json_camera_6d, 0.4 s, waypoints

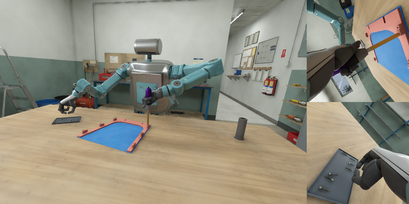R -567 82 918, -4 99 16, -98 -1 -19, 0, tips 18 37 106, 18 57 108, 6 43 74. L -65 13 745, -66 50 -56, 70 15 -70, 0, tips 65 -96 79, 21 -29 73, 5 -27 60. Base. Camera 353, 4 -97 -24
{"right": {"position": [-0.567, 0.082, 0.918], "rotation": [0.184, 0.160, -0.970, -0.982, -0.010, -0.188], "gripper": 0.000, "thumb": [0.018, 0.037, 0.106], "index": [0.018, 0.057, 0.108], "middle": [0.006, 0.043, 0.074]}, "left": {"position": [-0.065, 0.013, 0.745], "rotation": [0.260, 0.855, 0.450, 0.703, 0.152, -0.695], "gripper": 0.000, "thumb": [0.065, -0.096, 0.079], "index": [0.021, -0.029, 0.073], "middle": [0.005, -0.027, 0.060]}, "base": [0.000, 0.000, 0.000]}

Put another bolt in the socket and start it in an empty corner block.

{"right": {"position": [-0.566, 0.082, 0.917], "rotation": [0.184, 0.160, -0.970, -0.982, -0.011, -0.188], "gripper": 0.000, "thumb": [0.018, 0.037, 0.106], "index": [0.018, 0.057, 0.108], "middle": [0.006, 0.044, 0.074]}, "left": {"position": [-0.063, 0.013, 0.746], "rotation": [0.252, 0.857, 0.449, 0.700, 0.159, -0.696], "gripper": 0.000, "thumb": [0.065, -0.095, 0.080], "index": [0.022, -0.030, 0.067], "middle": [0.006, -0.032, 0.057]}, "base": [0.000, 0.000, 0.000]}
